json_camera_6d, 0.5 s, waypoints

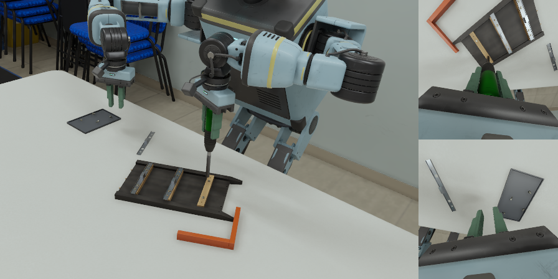R -295 -115 1379, -8 86 50, -98 -16 12, 22. L 4 -23 1086, -8 86 50, -53 -46 72, 31. Base. Camera 1461, 8 -86 -50
{"right": {"position": [-0.295, -0.115, 1.379], "rotation": [-0.186, 0.483, -0.856, -0.979, -0.162, 0.122], "gripper": 0.022}, "left": {"position": [0.004, -0.023, 1.086], "rotation": [-0.847, 0.206, -0.489, -0.525, -0.461, 0.716], "gripper": 0.031}, "base": [0.000, 0.000, 0.000]}

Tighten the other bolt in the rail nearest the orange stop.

{"right": {"position": [-0.295, -0.115, 1.379], "rotation": [-0.187, 0.483, -0.856, -0.979, -0.163, 0.122], "gripper": 0.022}, "left": {"position": [0.009, -0.018, 1.094], "rotation": [-0.847, 0.206, -0.489, -0.525, -0.460, 0.716], "gripper": 0.000}, "base": [0.000, 0.000, 0.000]}
